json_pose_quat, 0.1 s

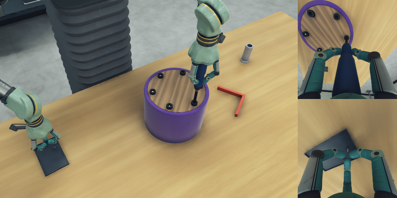R 427 -389 26, 0 0 -100, -54 84 0, 11, tips 0 -14 133, 12 7 133, -11 6 132. L 664 136 328, 2 -2 -100, 71 71 0, 22, tips 0 19 147, 20 -12 146, -12 -6 146. Base. Camera 1130 -340 973, -56 34 -76, 51 86 0
{"right": {"position": [0.427, -0.389, 0.026], "rotation": [0.000, 0.283, -0.959, -0.002], "gripper": 0.011, "thumb": [0.000, -0.014, 0.133], "index": [0.012, 0.007, 0.133], "middle": [-0.011, 0.006, 0.132]}, "left": {"position": [0.664, 0.136, 0.328], "rotation": [0.015, 0.383, 0.924, -0.006], "gripper": 0.022, "thumb": [0.000, 0.019, 0.147], "index": [0.020, -0.012, 0.146], "middle": [-0.012, -0.006, 0.146]}, "base": [0.000, 0.000, 0.000]}

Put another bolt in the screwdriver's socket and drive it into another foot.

{"right": {"index": [0.012, 0.007, 0.132], "middle": [-0.012, 0.007, 0.132]}, "left": {"position": [0.664, 0.135, 0.330], "rotation": [0.014, 0.383, 0.924, -0.009], "gripper": 0.006, "thumb": [0.000, -0.007, 0.131], "index": [-0.011, 0.007, 0.125], "middle": [0.016, 0.009, 0.123]}}
